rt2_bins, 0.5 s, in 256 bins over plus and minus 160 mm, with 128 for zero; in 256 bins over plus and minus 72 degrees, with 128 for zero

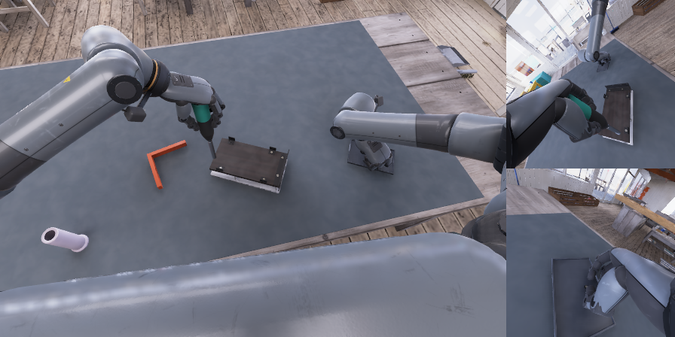R 443 -444 14, 11 -21 -97, -89 -46 0, 2, tips 17 33 107, 25 60 109, 6 44 75, -13 40 67. L 468 62 254, -1 -2 -100, -25 97 -2, 25, tips 17 -27 123, 25 -67 125, 6 -69 124, -14 -61 121. Base. Camera 114 -8 691, 45 -6 -89, -12 -99 0

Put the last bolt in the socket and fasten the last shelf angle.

0 128 128 121 128 128 128 248 128 128 128 128 128 128 128 128 128 128 128 128 128 128 128 128 128 128 229 128 128 128 128 128 128 128 128 128 128 128 128 128 128 128
